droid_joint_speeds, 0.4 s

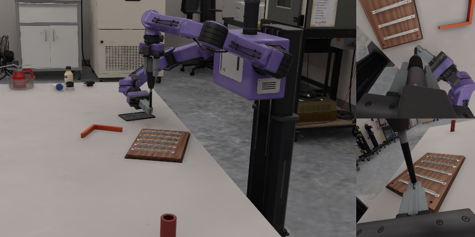R joints 54 57 104 95 -11 -70 102, 456 -98 94, -17 95 -27, 98 17 0, 3. L joints 112 3 85 79 76 111 -106, 454 -85 257, 0 0 -100, 57 -82 0, 32. Torso joints 687. Base. Camera 1130 1771 667, -38 -88 -29, -92 39 4

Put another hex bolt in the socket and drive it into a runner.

[-0.32, -0.16, 0.20, -0.25, 0.47, -0.28, -0.28, 0.94, 0.00, 0.00, 0.00, 0.00, 0.00, 0.00, 0.00, 0.77, 0.002, 0.000, 0.000, 0.000]
